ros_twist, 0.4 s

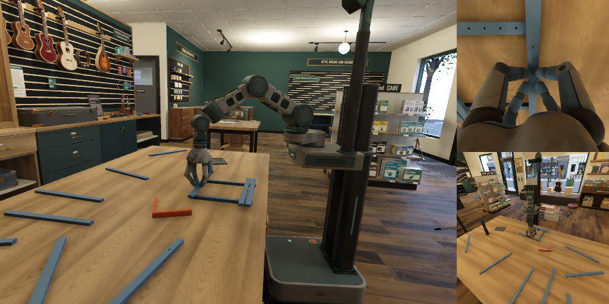R 621 290 38, 0 0 -100, 59 -81 0, 22, tips 0 -20 156, 21 0 156, 0 21 156, -20 0 156. Base. Camera 474 1295 398, 2 -98 -21, -100 -3 4

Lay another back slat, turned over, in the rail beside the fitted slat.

twist: {linear: {x: -0.001, y: 0.000, z: 0.023}, angular: {x: 0.00, y: 0.00, z: 0.00}}
gripper: {position: 0.007}
thumb: {thumb_x: 0.000, thumb_y: 0.015, thumb_z: -0.010}
index: {index_x: -0.020, index_y: 0.000, index_z: -0.012}
middle: {middle_x: 0.000, middle_y: -0.021, middle_z: -0.015}
ring: {ring_x: 0.021, ring_y: 0.000, ring_z: -0.014}
cmd_vel: {linear: {x: 0.000, y: 0.000}, angular: {z: 0.000}}
